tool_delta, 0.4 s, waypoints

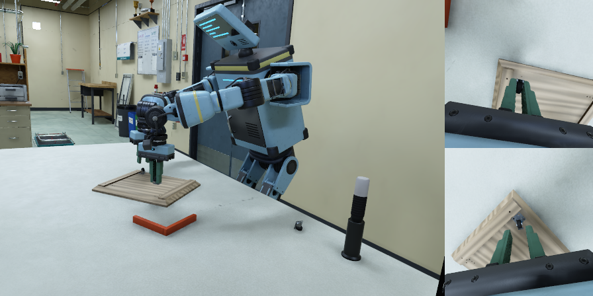R -305 339 1295, -7 100 4, 79 3 62, 26. L -202 335 1038, 1 100 0, -93 1 36, 11. Base. Camera 419, 1 20 98, 100 -6 0

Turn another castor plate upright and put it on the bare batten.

L495502526500500500489 B500500500
